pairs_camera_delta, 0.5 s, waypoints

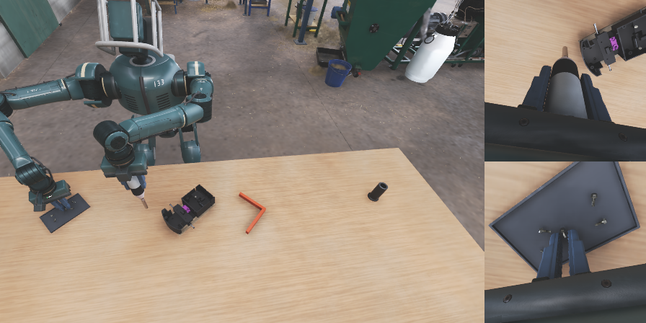R -704 179 910, -6 66 75, -85 36 -38, 10. L -336 73 724, -6 65 76, 99 -7 14, 37. Base. Camera 863, 6 -65 -75

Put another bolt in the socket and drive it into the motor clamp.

R: position x=+0 y=+0 z=+0 grip=-10 | L: position x=+0 y=-1 z=-1 rotation rx=+0.1 ry=-0.2 rz=-0.1 grip=-37
